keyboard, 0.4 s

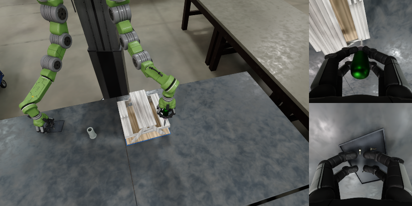R -754 1144 674, 5 100 -2, 26 0 97, 11, tips 19 -14 131, 18 14 131, -18 13 131, -18 -13 131. L 69 902 631, -4 100 -2, 100 4 0, 8, tips 20 11 142, 18 -13 143, -18 -11 142, -18 13 143. Base. Camera 1909, 0 78 62, 100 0 0

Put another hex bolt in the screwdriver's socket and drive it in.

R> f2 L> x8
